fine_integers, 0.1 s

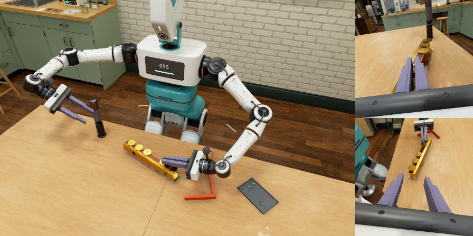R 459 -251 215, -15 81 -56, 97 0 -26, 50. L 469 131 79, 2 -98 -18, -100 -2 0, 6. Base. Camera 1102 401 895, -73 -25 -64, -34 94 2
45923,-25108,21521,-16802,-14656,-6024,4974,46863,13084,7883,13591,-13269,11280,596,0,0,0

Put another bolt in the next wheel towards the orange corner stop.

45901,-25088,21490,-16822,-14656,-5991,4974,46881,13074,7764,13597,-13268,11279,0,2,0,-2
